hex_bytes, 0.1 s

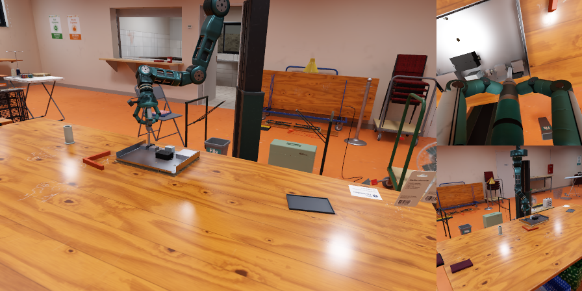R -314 358 1245, 1 100 1, -37 0 93, 24, tips 0 -21 135, 18 10 134, -17 10 134. Base. Camera 494, 2 34 94, 100 -5 0

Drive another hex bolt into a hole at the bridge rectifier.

805805818800800800F07800800800800800800800800800800800800
